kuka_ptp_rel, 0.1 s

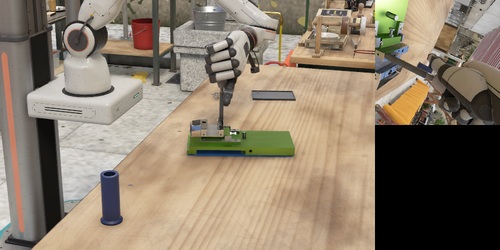R joints -2 32 97 -106 123 9, 486 -211 957, -83 -48 -28, 51 -86 -4, 0, tips 94 135 112, 31 52 95, 8 50 81, -16 50 76, -40 57 88. Torso joints 412. Base. Camera 955 -1794 1415, -28 90 -34, 96 29 0

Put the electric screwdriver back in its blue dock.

PTP_REL {A1 -0.02, A2 -0.40, A3 0.02, A4 -0.35, A5 0.40, A6 -0.65}
